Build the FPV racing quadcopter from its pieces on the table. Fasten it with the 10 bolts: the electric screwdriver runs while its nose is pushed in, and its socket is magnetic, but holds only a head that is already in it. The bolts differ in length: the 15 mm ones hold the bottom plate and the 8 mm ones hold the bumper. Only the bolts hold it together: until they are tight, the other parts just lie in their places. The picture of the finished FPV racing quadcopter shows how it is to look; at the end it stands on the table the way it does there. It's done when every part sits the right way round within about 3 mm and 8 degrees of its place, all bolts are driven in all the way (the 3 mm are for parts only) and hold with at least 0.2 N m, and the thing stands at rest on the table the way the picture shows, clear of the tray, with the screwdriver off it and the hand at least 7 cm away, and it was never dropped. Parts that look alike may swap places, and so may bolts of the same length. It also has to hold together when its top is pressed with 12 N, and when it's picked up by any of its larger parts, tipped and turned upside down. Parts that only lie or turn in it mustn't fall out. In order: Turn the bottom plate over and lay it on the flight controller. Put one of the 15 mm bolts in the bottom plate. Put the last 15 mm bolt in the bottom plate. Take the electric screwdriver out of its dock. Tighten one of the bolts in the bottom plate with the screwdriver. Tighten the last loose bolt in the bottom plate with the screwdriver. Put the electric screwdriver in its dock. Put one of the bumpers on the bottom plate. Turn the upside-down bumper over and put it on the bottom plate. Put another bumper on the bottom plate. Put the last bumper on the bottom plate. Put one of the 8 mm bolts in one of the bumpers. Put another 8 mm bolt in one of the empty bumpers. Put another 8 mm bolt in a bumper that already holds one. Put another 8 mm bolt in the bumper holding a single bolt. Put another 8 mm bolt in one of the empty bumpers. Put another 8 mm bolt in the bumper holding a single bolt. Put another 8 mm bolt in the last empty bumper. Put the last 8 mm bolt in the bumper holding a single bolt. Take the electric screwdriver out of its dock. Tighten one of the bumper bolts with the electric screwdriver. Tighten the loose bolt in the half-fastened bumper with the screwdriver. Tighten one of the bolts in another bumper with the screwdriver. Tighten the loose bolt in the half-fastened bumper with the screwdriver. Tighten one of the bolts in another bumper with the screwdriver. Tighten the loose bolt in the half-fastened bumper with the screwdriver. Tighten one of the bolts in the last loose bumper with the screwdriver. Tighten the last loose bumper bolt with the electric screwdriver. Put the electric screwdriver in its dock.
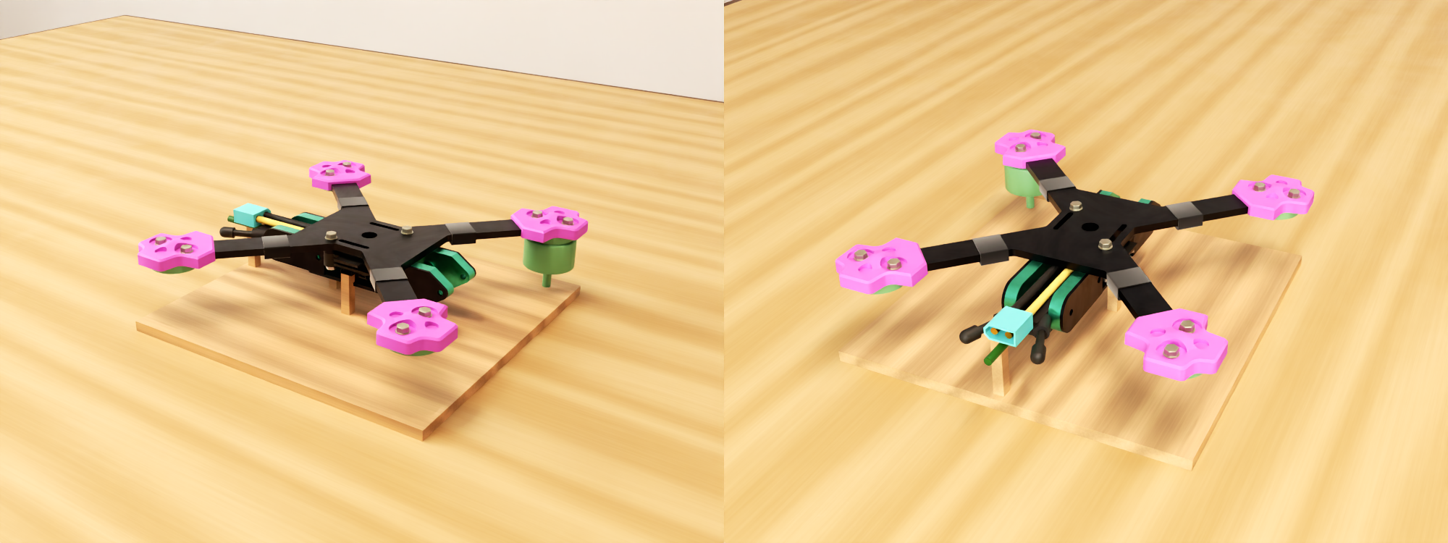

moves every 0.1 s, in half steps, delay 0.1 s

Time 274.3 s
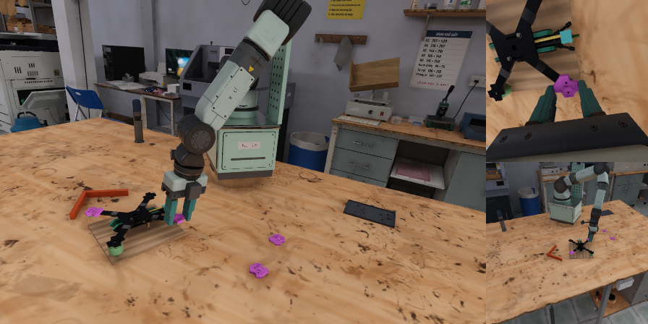C522 R464603403485599501573510567041e515479425

R494504499498500480500
R496506499498500482500
R496506499499500486500
R496506499
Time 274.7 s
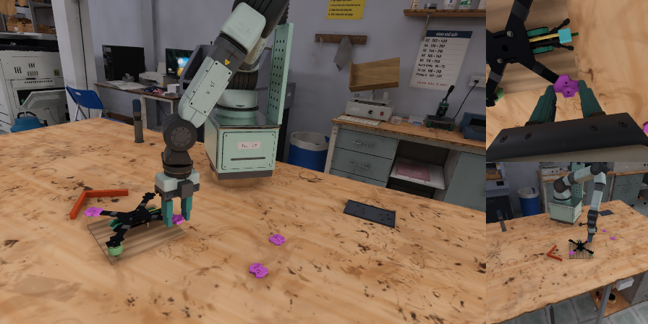C522 R463604403499600500574501567041e504477424

hold
R496508499500500500500
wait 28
R496506499
R496504501
R496500501
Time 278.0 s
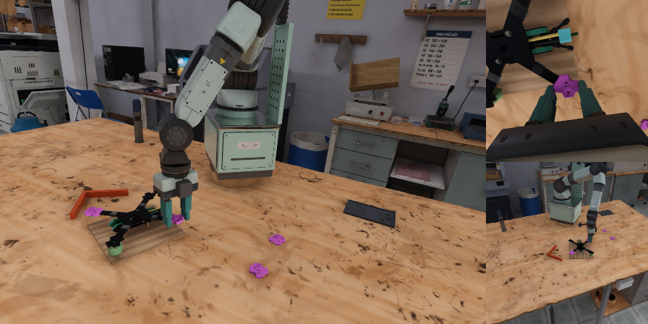C522 R463604403500600500574500567041e504477424

R496494501
R496488501
R500484500
R500482500
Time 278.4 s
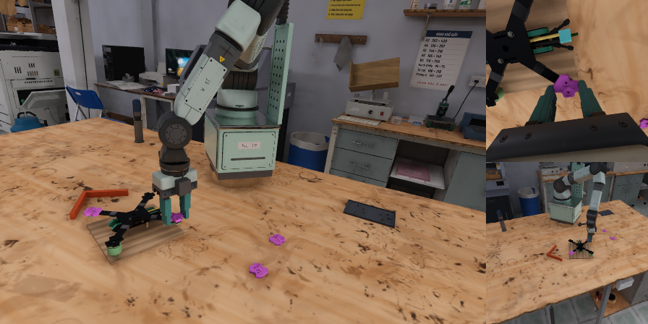C522 R463602403500600500574500567041e504476425

R500478500500500502500
R502474500501500506500
R506470499500500510500
R507468496502500518500
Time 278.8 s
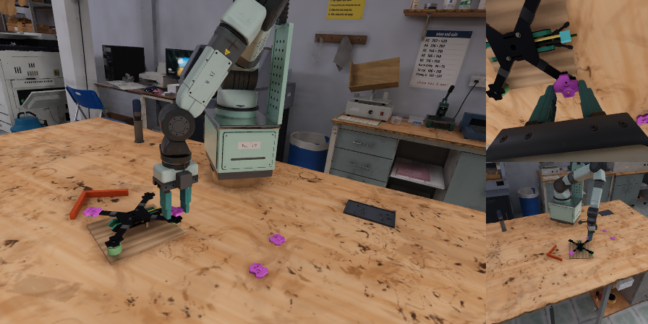C522 R463597403496600500574503567041e509473427

R511468496503500524500
R513478495503500526500
R511488496501500526500
R509500494501500526500
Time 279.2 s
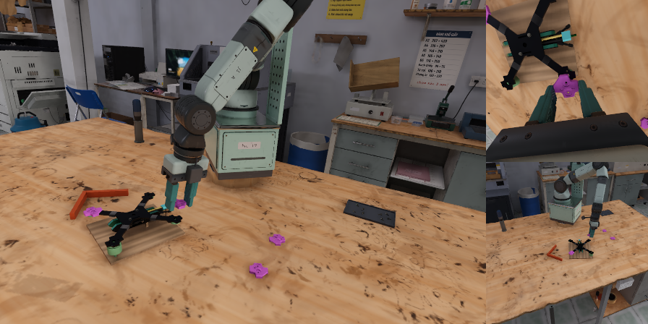C522 R466592402479598501573515567041e525474431

R509508494500500522500
R505512497501500516500
R504510499500500510500
R500506500
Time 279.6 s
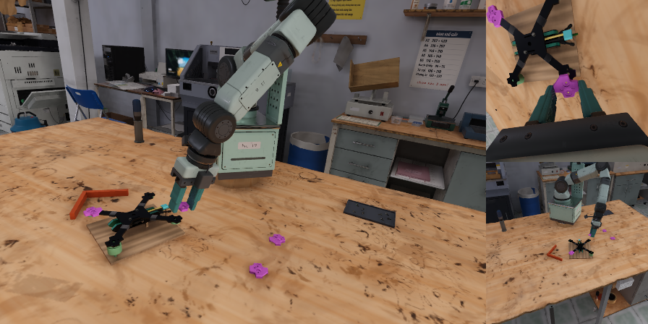C522 R467594401467594502570523567041e535481432

hold
hold
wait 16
R500502500
R496506501
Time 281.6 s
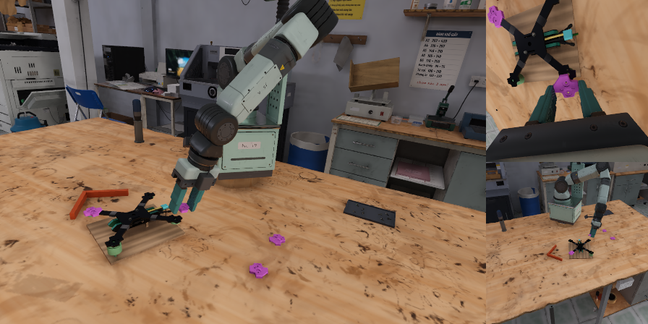C522 R467594401467594501570524567041e535481432

R493514504
R491524506500500502500
R489530508
R489528506
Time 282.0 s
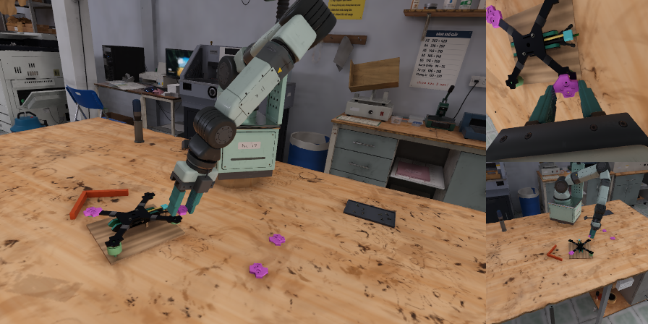C522 R465598402466594502570524567041e534484430

R491522504
R495514503
R496508503
R498506500
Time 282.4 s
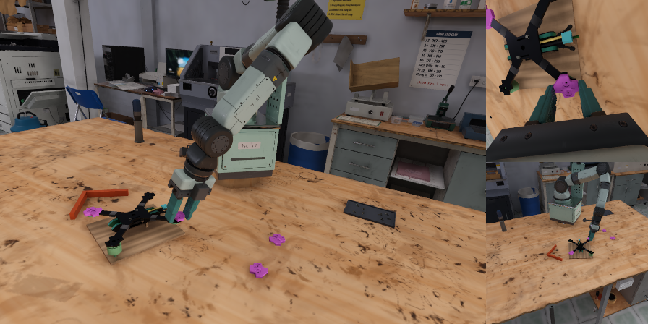C522 R464602403466594502570524567041e531485428

R498506500
R496504501
R494502501
R494500499499500496500
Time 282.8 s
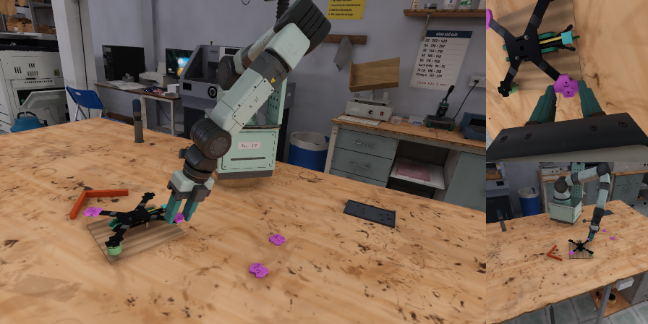C522 R463603403466594502570524567041e530486427

R494500499500500492500
R494502499499500486500
R496502501498500482500e433468491
R496502501498500478500
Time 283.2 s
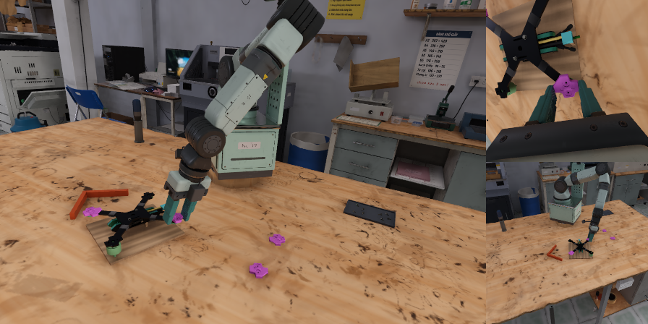C522 R463603403474596501572519567041e521481426

R496502501500500478500
R496502499500500478500
R496502499500500478500
R496502499498500478500
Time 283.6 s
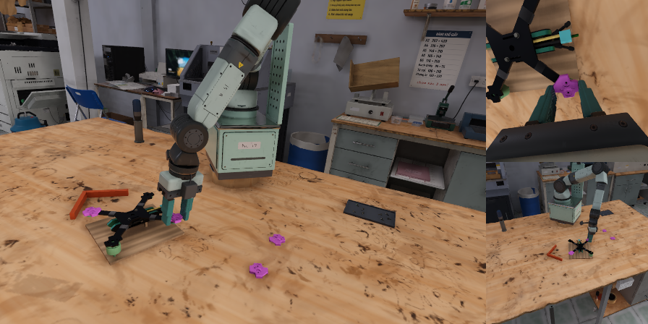C522 R462603403487599501573509567041e511478425

R496504499498500482500
R498504500498500490500
R498504500499500496500
hold
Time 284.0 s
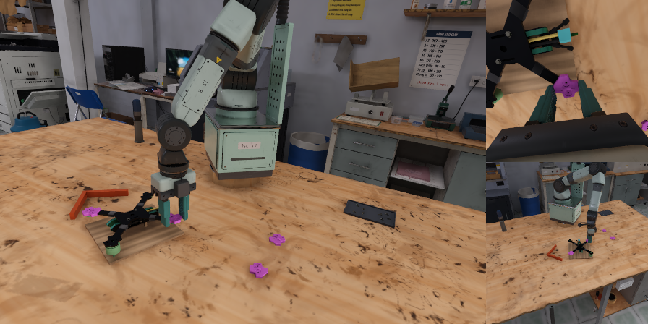C522 R462604403500600500574500567041e501476424

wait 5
R498502500500500500515
R498502500500500500511
hold
hold
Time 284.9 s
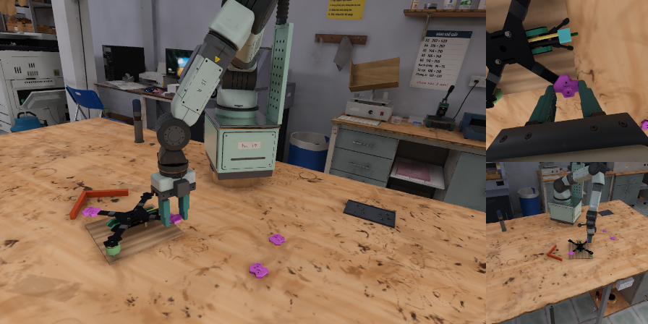C522 R462604403500600500574500567043e500476425

hold
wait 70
R500496500
R502490500
R507480496500496500500
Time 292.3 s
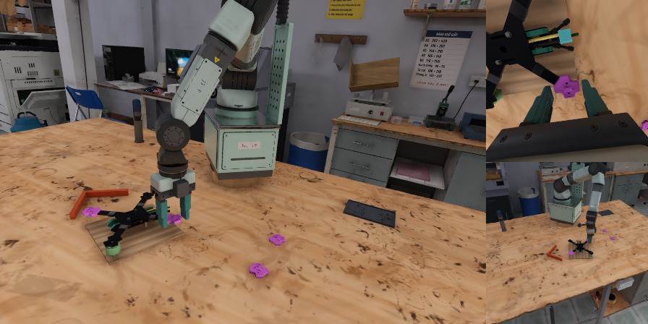C522 R462603403500600500574500567052e501476425

R516472491500492500500
R533468481500484500500
R551470471500476500506
R568478464500468500500
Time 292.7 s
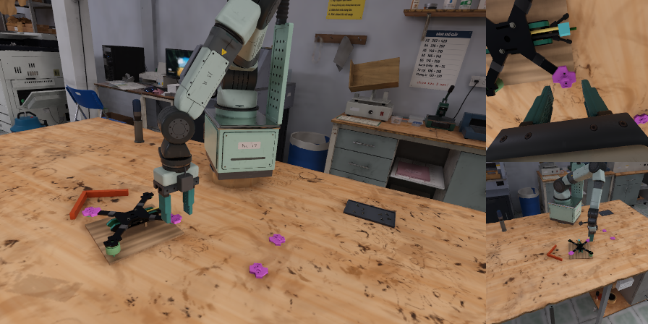C522 R465599401500600500570500571052e504473427

R577486458500462500500
R581494455500460500500
R584500452500458500500
R585506454500460500500
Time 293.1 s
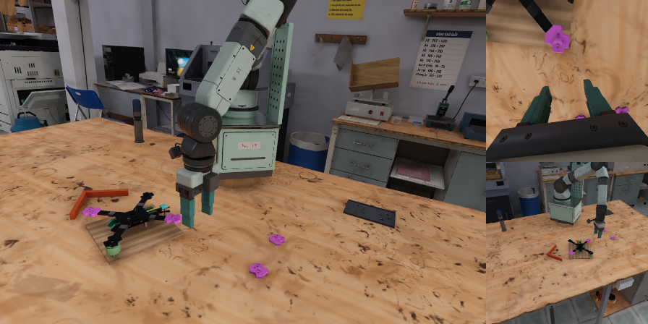C522 R482595392500600500547500588058e517473429

R586512452500460500500
R585520454500460500500
R583526455500460500500
R575528458500464500500
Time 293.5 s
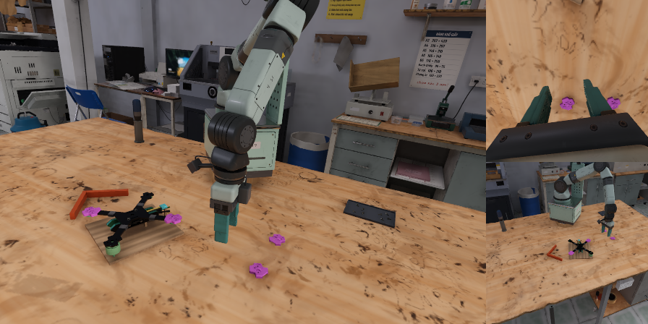C522 R499598382500600500520500598058e526479429

R568528462500468498500
R552522473500476498500
R531516483500484500500
R519510492
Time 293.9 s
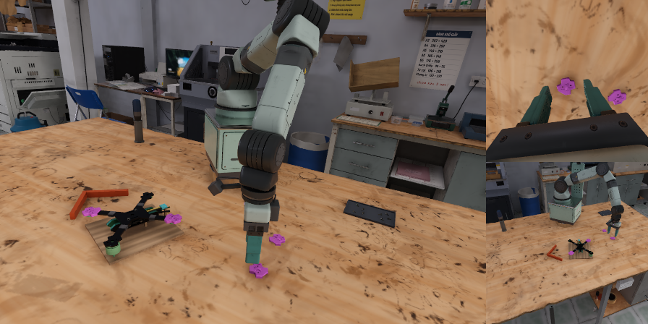C522 R511603376500600501501499600058e530484428

hold
hold
hold
hold
hold
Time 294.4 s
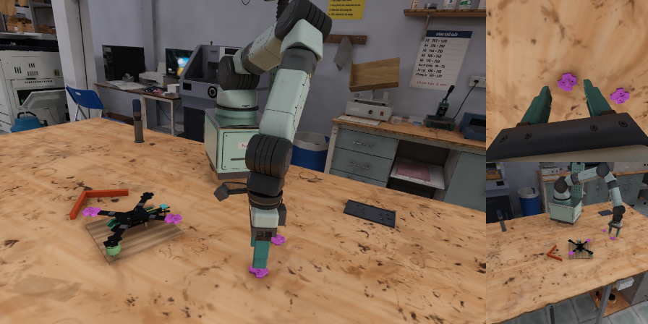C522 R513604375500600501497499600058e531486428

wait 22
R500500500500498500494
R500506500500500500500
R498514500
R496528501500504500500
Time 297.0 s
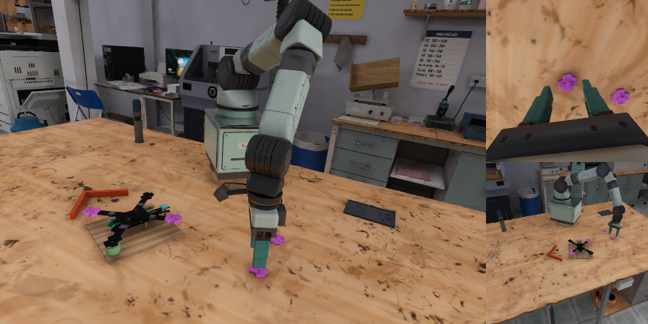C522 R513605375500600501497499600052e531486427

R496540501500504500500e489524486
R496544503500504500500
R496534501
R498524500
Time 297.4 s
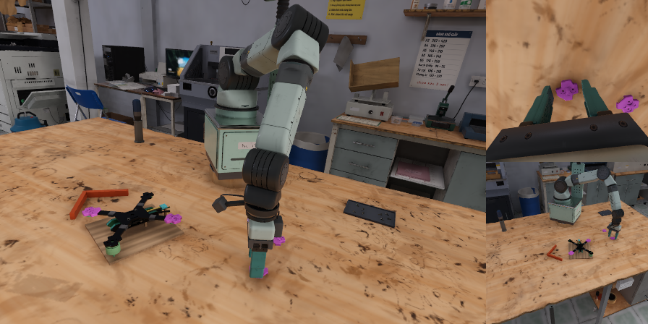C522 R512613375500600501500499600052e529492425

R500514500
R500508500
R500504500
R500502500500502500460
